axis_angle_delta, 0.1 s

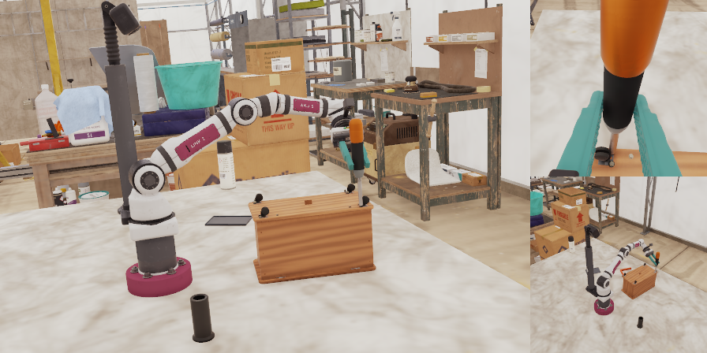R 512 -154 288, -14 -88 -45, -99 16 -2, 29. Camera -60 -1504 608, 23 95 -22, 96 -25 -8

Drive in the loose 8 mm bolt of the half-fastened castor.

position: 0.0 0.0 -0.3; rotation: 0.96 -0.09 -0.28 0.3; gripper: 0.0
